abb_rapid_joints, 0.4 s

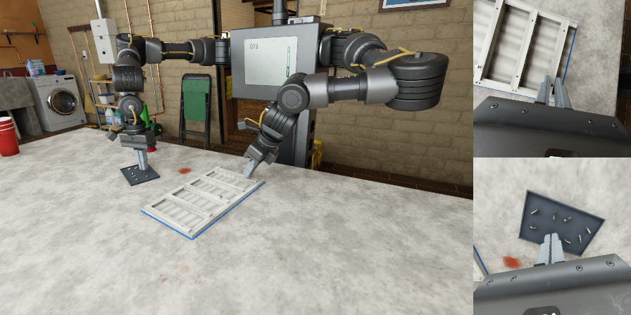R joints 96 29 -114 88 -67 7 137, 567 -254 30, 0 3 -100, 21 -98 -2, 2. L joints 80 36 -94 117 -56 -5 76, 441 95 40, -1 -49 -87, -100 1 1, 11. Torso joints 649. Base. Camera 1031 457 388, -75 -52 -40, -56 83 -3
T_ROB_R: MoveAbsJ [95.9,29.3,-114.4,88.1,-67.3,6.6,137.0], vmax, fine, tool0;
T_ROB_R: g_MoveTo 1.8;
T_ROB_L: MoveAbsJ [79.7,36.2,-93.8,117.0,-56.3,-5.0,76.0], vmax, fine, tool0;
T_ROB_L: g_MoveTo 11.1;
Set_torso [649.4];
Set_base [0.0,0.0,0.0];

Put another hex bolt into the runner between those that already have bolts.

T_ROB_R: MoveAbsJ [98.7,32.0,-117.0,93.1,-59.1,10.4,102.7], vmax, fine, tool0;
T_ROB_R: g_MoveTo 0.0;
T_ROB_L: MoveAbsJ [79.2,33.8,-88.7,113.6,-51.4,-1.1,75.7], vmax, fine, tool0;
Set_torso [646.9];
